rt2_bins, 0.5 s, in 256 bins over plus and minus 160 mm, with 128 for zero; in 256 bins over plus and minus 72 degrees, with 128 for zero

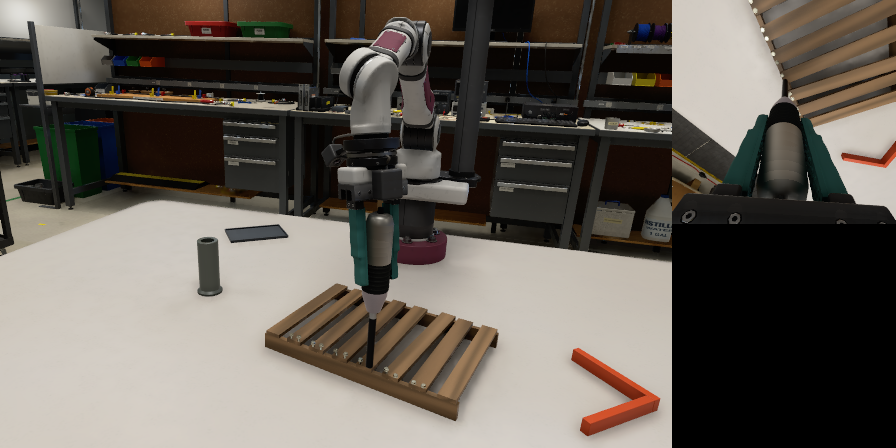R 549 25 174, 11 12 -99, -74 67 0, 36. Camera 1126 136 428, -91 -27 -31, -29 96 3

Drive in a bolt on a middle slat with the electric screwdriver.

0 115 139 131 118 115 129 173
